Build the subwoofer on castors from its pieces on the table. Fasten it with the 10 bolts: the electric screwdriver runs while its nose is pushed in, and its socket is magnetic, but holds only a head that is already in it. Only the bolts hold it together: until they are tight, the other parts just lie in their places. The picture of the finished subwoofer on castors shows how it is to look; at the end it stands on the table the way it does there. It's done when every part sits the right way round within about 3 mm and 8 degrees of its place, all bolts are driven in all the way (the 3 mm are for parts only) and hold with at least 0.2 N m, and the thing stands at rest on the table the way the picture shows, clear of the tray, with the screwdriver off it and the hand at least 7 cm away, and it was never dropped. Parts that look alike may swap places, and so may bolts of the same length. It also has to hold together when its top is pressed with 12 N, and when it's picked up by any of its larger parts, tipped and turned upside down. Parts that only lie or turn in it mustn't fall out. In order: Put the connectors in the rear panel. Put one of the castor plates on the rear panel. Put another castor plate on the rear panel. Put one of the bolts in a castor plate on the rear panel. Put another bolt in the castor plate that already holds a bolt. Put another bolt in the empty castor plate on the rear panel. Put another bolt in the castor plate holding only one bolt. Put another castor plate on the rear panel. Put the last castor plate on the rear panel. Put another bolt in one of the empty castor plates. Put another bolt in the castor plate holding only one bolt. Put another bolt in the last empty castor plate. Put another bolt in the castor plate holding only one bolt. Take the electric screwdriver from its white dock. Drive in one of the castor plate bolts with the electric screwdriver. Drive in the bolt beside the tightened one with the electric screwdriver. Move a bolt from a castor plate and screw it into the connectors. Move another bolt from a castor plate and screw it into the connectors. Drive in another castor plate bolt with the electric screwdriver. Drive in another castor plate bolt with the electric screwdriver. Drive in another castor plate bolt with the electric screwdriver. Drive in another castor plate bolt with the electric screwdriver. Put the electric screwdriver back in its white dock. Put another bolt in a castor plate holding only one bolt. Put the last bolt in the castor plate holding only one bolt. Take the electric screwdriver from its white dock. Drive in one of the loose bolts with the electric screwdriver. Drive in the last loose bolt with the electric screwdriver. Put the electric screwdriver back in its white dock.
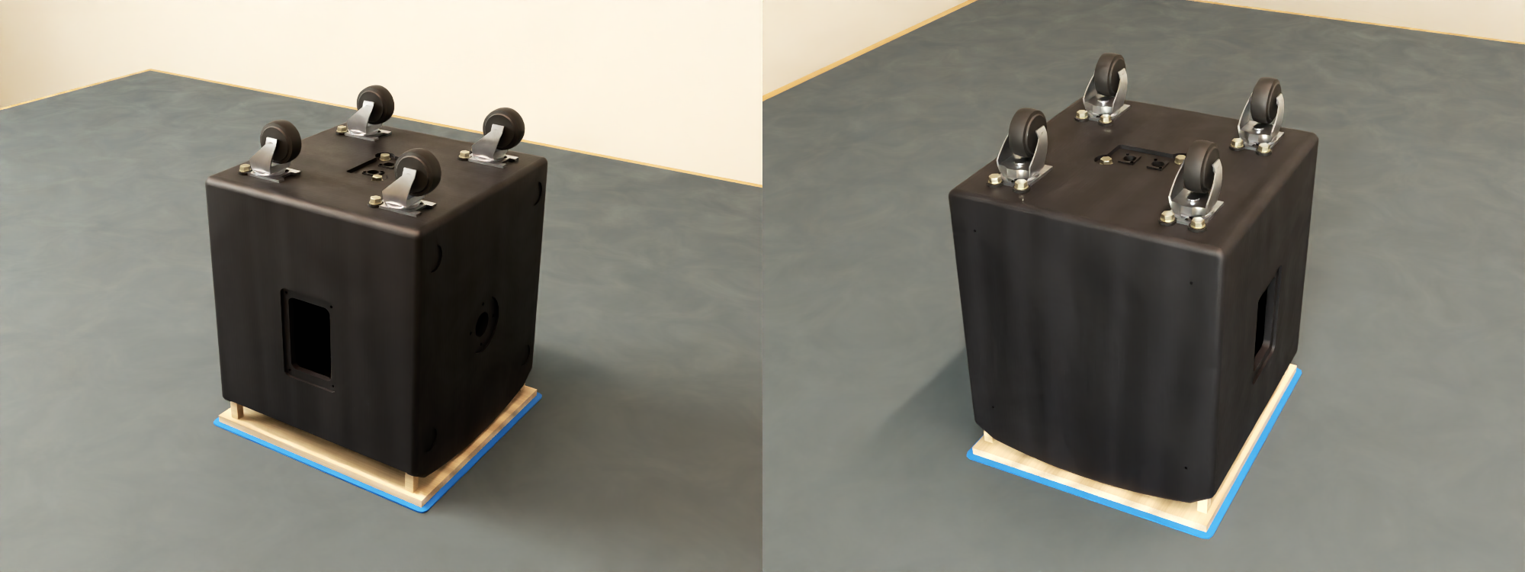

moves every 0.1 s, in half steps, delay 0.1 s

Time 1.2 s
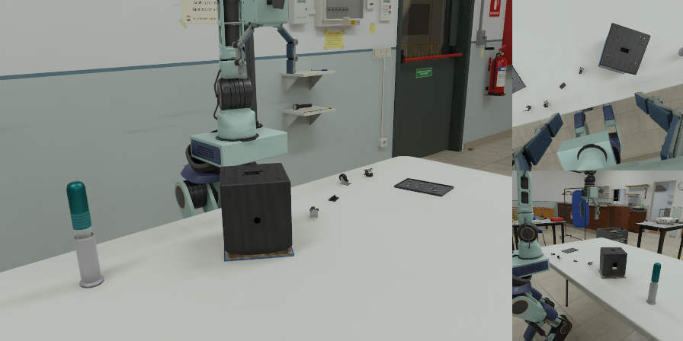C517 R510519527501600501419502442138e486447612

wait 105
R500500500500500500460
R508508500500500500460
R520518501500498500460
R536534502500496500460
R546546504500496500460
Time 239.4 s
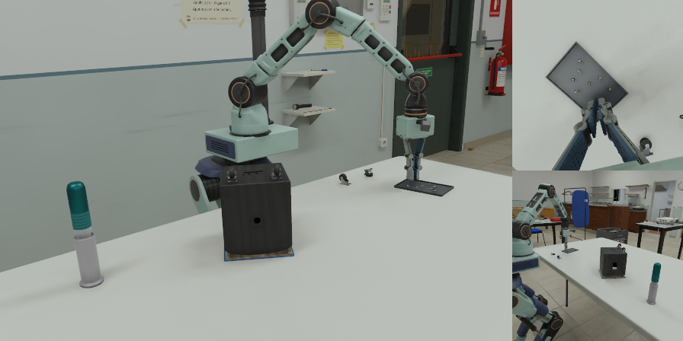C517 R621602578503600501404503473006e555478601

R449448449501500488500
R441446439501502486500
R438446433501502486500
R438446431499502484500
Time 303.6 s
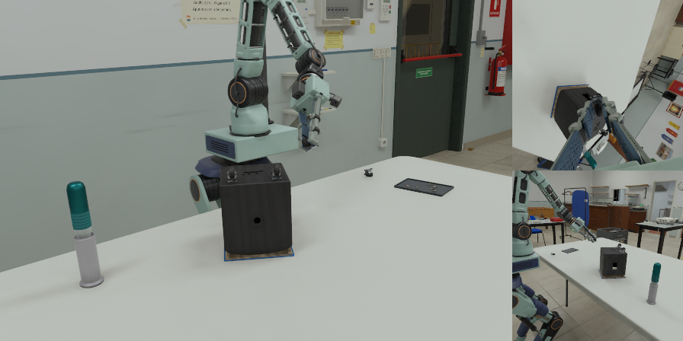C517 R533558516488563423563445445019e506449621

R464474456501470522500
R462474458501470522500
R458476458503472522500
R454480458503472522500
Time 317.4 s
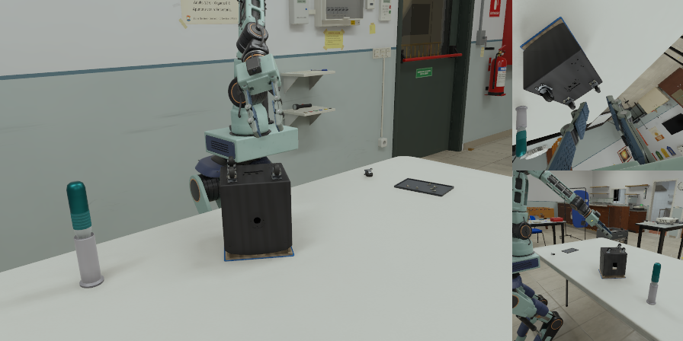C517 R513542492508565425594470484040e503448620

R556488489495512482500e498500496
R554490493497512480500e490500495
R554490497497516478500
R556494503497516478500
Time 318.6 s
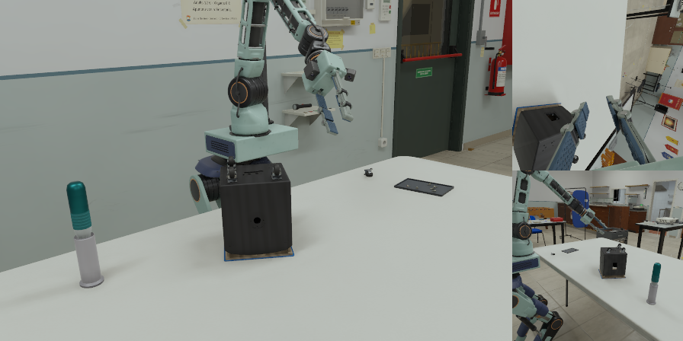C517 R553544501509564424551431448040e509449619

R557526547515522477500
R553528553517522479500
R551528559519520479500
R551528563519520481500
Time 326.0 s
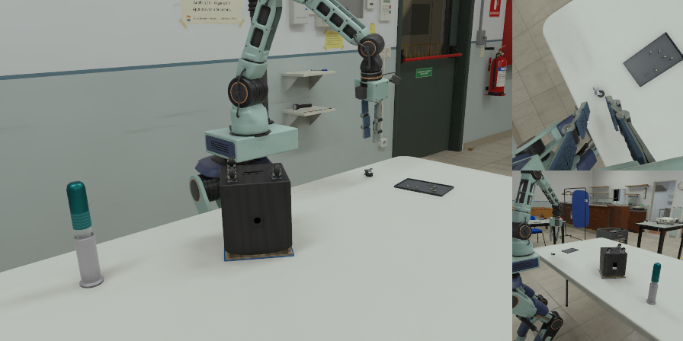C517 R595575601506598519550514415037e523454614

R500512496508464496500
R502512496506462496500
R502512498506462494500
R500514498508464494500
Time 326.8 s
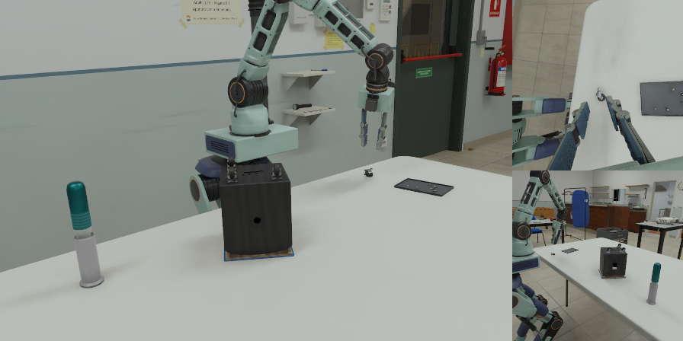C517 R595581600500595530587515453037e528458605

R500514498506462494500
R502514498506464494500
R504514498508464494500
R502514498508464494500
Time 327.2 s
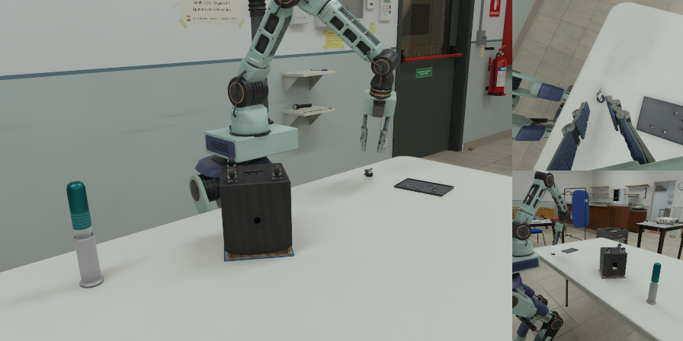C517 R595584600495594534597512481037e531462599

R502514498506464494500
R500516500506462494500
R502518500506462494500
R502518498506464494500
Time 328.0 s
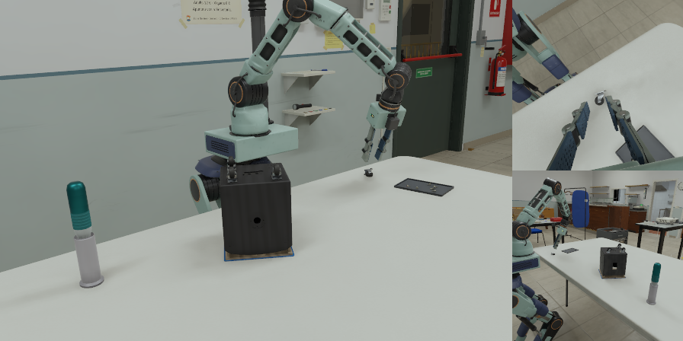C517 R596592600484591537594502534037e538472588

R498528502
hold
R500504500
hold
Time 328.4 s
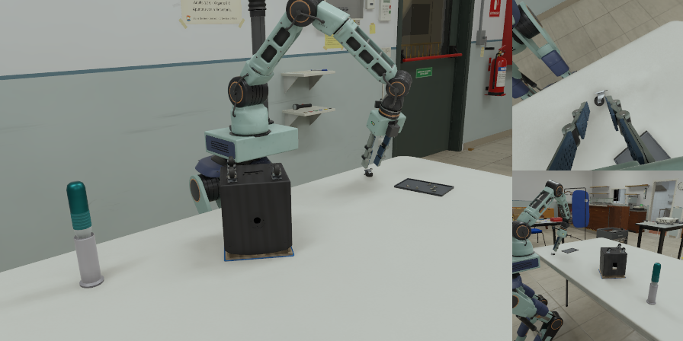C517 R595597600483591537593502537037e540475586

hold
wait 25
R500504502
R502510502
R500512502
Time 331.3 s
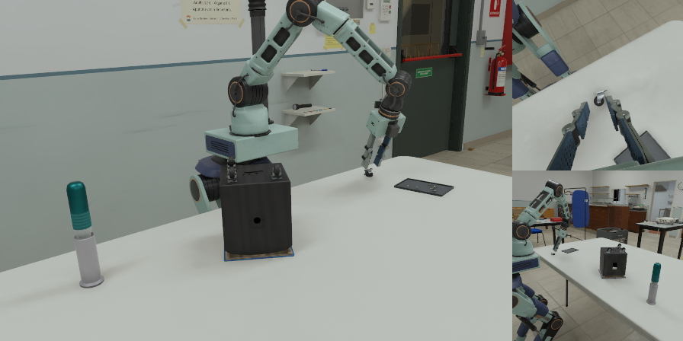C517 R596598600483591537593502537037e541475586

R500510500
R500510500
R500512500
R500512500
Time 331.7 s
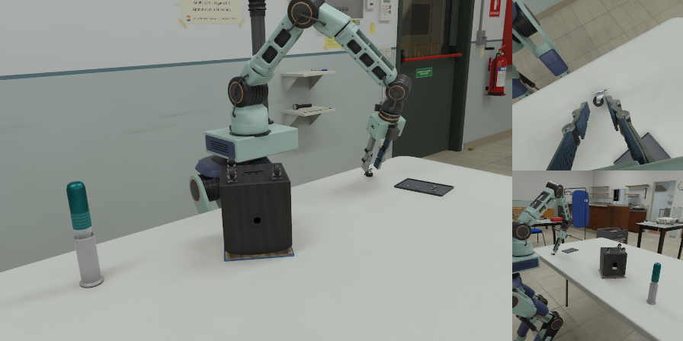C517 R596600600483591537593502537037e541476585

R500510502
R502510502
R500510502500498500500
R500510500
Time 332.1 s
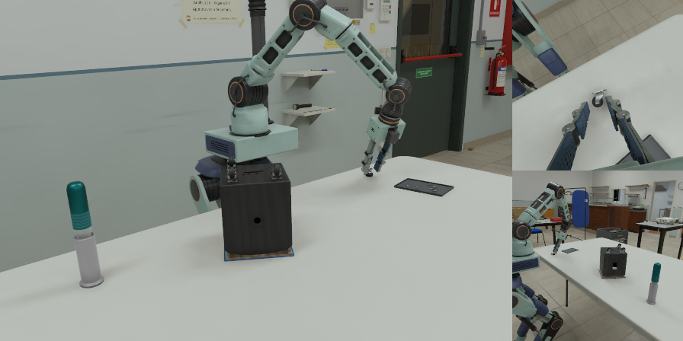C517 R596602601483591537593502538037e543478584

R500510500
R500512500
R498512500
R500508500
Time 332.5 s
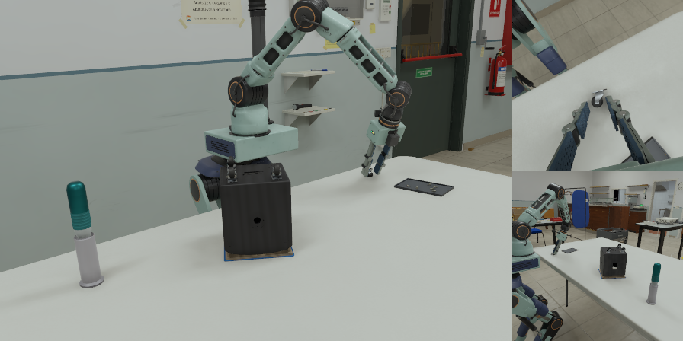C517 R596605601483591537592502538037e544479584

R500504500
R500504500
hold
R500504500
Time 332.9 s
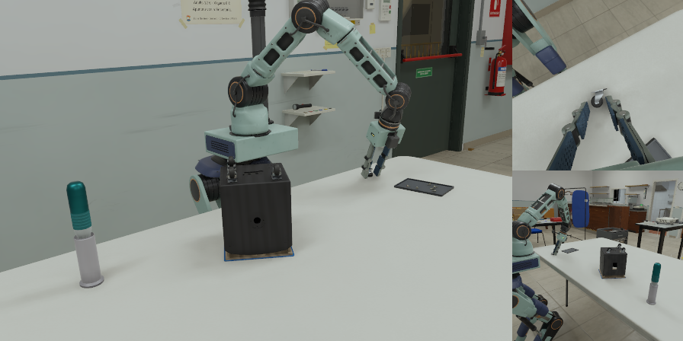C517 R596606601483591537592502538037e544479583

R500504502
R500504502
R500500500
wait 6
R500500500500500500463
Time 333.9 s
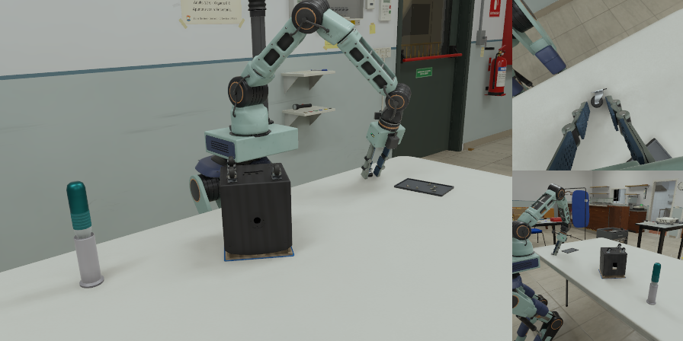C517 R596606601483591537593502538037e544480583

hold
hold
hold
hold
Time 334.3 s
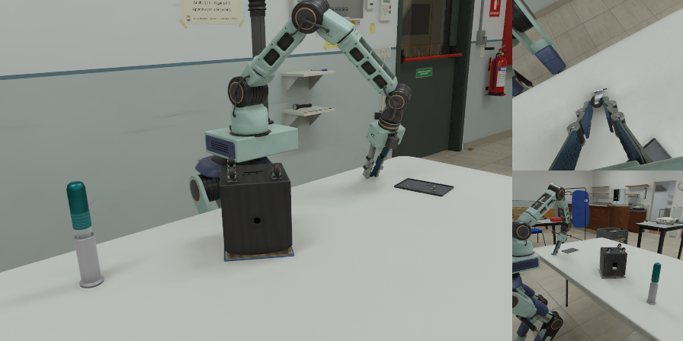C517 R596606601483591537593502538024e544480583

hold
hold
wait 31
R500498500500502500500
R500484500500506500500
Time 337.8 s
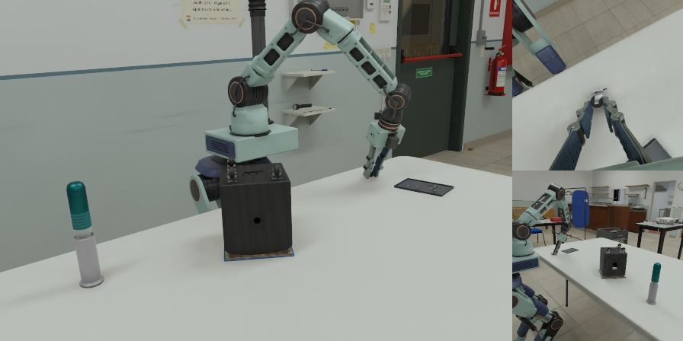C517 R596606601483591537593502538023e544480583

R500470494500514500500
R497468482500524500500
R494476470502532502500
R494486464502538502500
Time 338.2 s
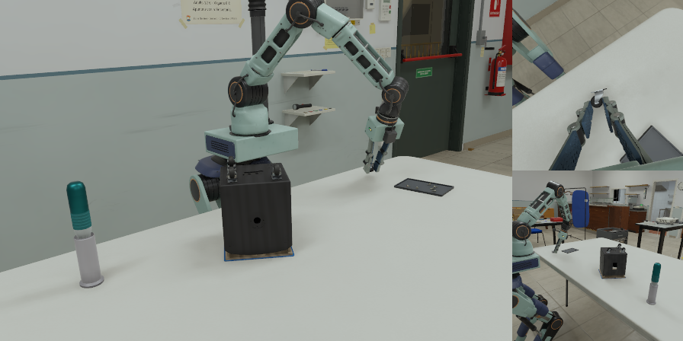C517 R595600597489591539598502521023e539475584

R496494466502538502500
R496496466502538502500
R496498466504538502500
R496500468506538500500
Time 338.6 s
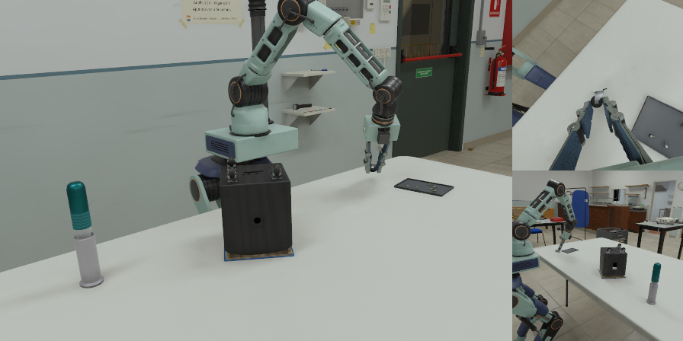C517 R595599590499591542600503496023e535474582

R496500468506536500500
R494498466506536502500
R492498464508538502500
R492498466510538499500
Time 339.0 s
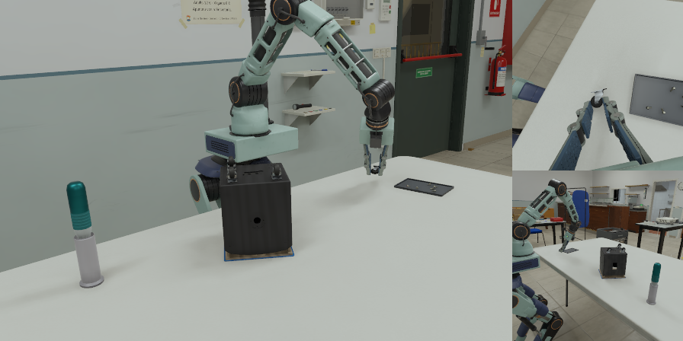C517 R594599582512588546593505464023e528473578

R492494468510536499500
R490492470512536499500
R490492470512536499500
R488490471514536501500
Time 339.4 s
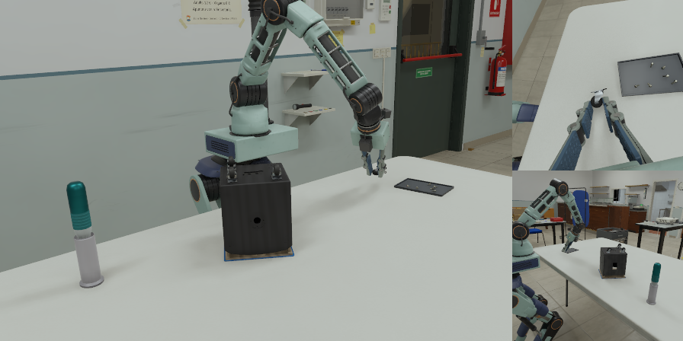C517 R592597576524584548582509443023e523473575

R489486473516534501500e478498493
R489486473516534499500
R489486473516534499500
R489484475518534501500
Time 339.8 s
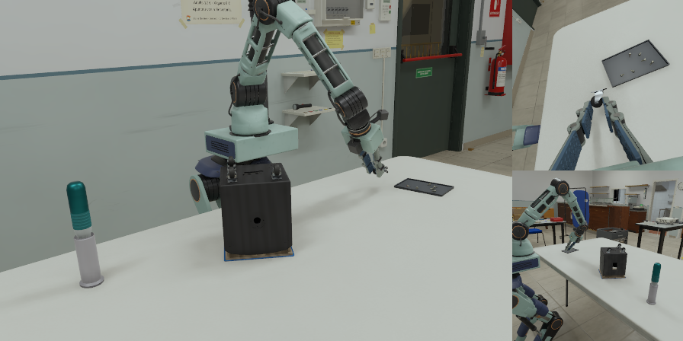C517 R590594569539578549562518424023e516473573

R489480477520534501500
R487480479522532499500
R485480479522532499500
R487480481522530501500
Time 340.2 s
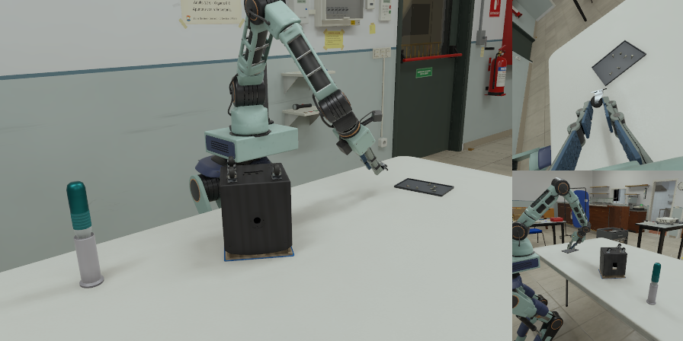C517 R587590564551570550541531414023e509473571

R487480481522530501500
R487480479524530501500
R485480479526528499500
R485480479526528499500
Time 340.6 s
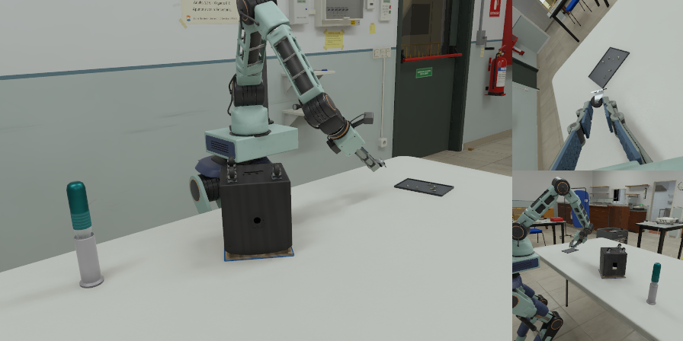C517 R584585559562562549521547414023e504473570

R485482477526528501500
R485480479528526501500
R485478479528524501500
R485478477528524503500
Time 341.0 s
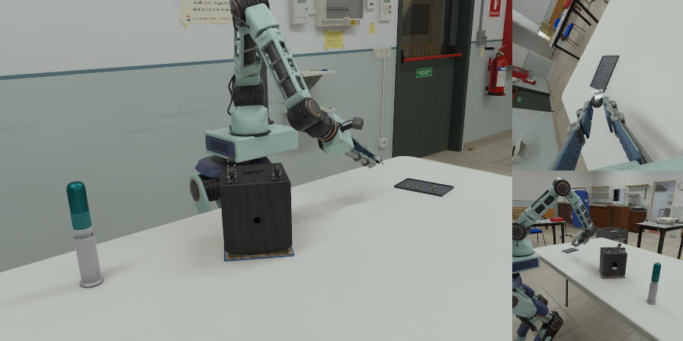C517 R581581554571552547504564423023e499474568

R483478477530524502500
R481478477530524500500
R479478475530524500500
R479478477530522502500
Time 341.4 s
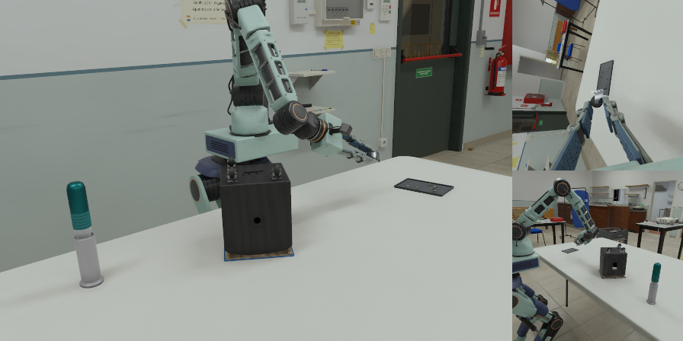C517 R576576549579543544490579440023e495475567

R481478475532522502500
R479478475532520502500
R479478475532520502500
R479478479532520502500
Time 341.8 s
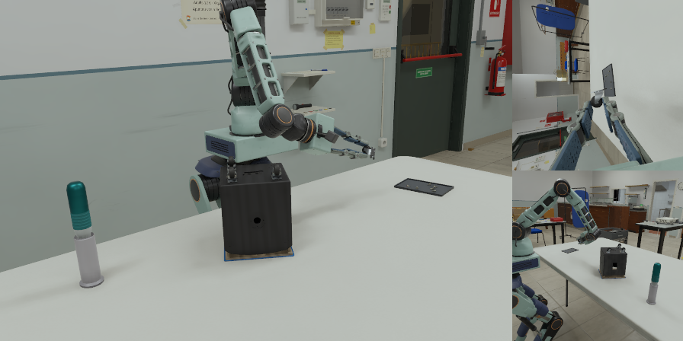C517 R572572544584536541481590460023e493475567

R477478479532520502500
R475478477534518502500
R475476477534518502500
R475476475534518504500
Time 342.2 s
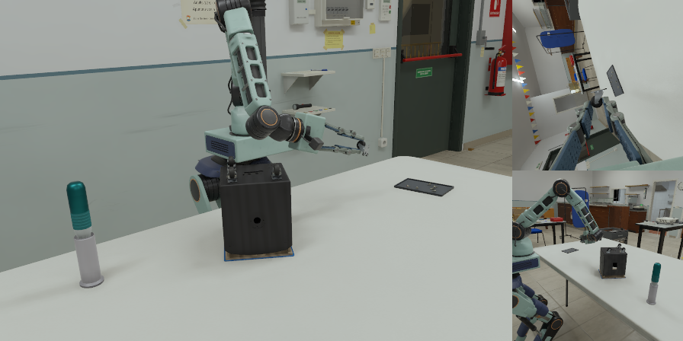C517 R567566539589527536474596491023e489476567

R471474475532518504500
R471474475534516504500
R471474477534516504500
R471476477534516504500
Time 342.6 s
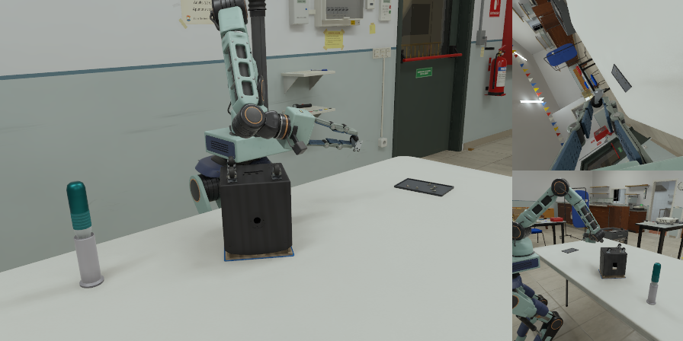C517 R561561534592523531471594516023e487475568

R469474478534516504500
R467476476534516506500
R465478476534514506500
R465480474534514506500
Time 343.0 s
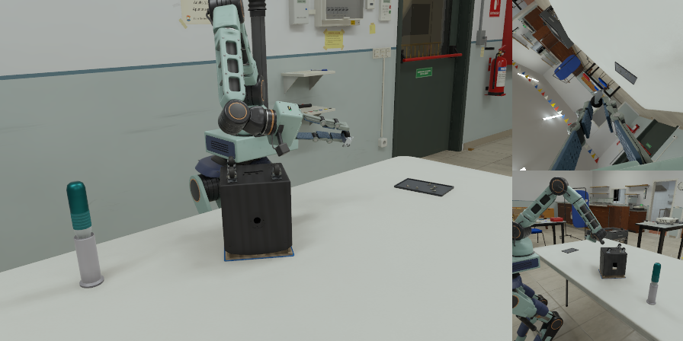C517 R553555528595520525470584546023e484474569

R464482472534516506500
R461480472534516506500
R456482468534516506500
R450484465532514506500
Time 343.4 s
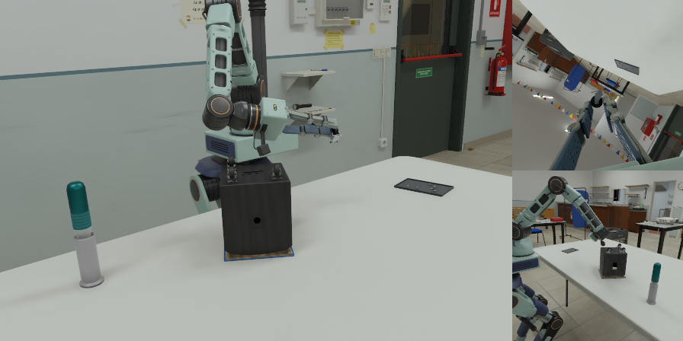C517 R544551522596520519473567569023e482474570

R446486463532514506500
R442490461534514506500
R442494461534516506500
R440498461534516506500
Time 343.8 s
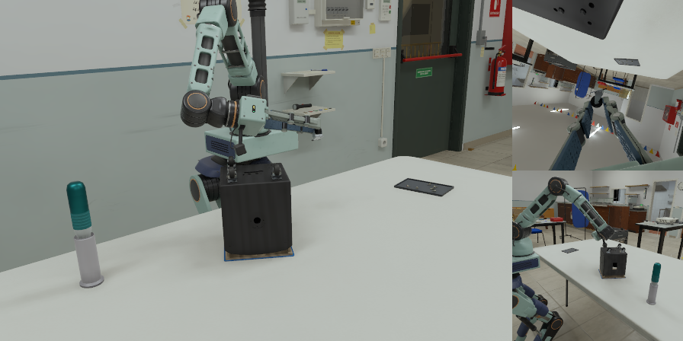C517 R534549515597521514477548585023e479475569

R438498461532514508500
R440502459532514508500
R440504457532516506500
R440508459530516506500
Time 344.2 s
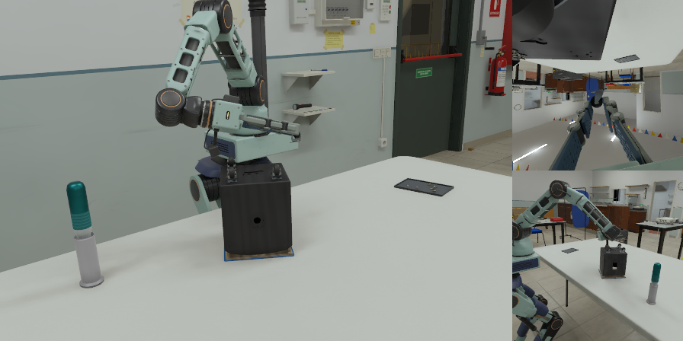C517 R520548506597524509485523596023e475479566

R442512461530514506500
R450520469524512505500
R463530476516510503500
R479532485508506502500
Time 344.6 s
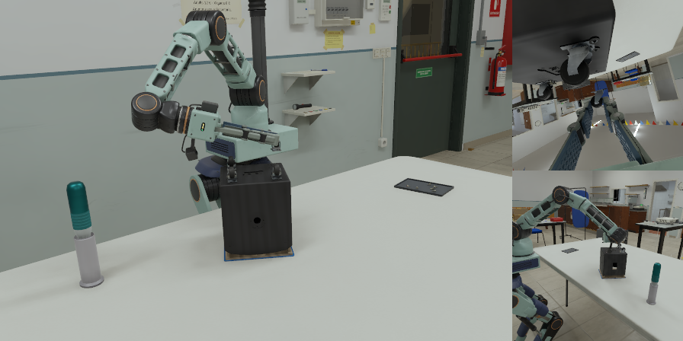C517 R508553497596527505495502600023e470488561

R492532494
R498520498
hold
R500500500500500502500
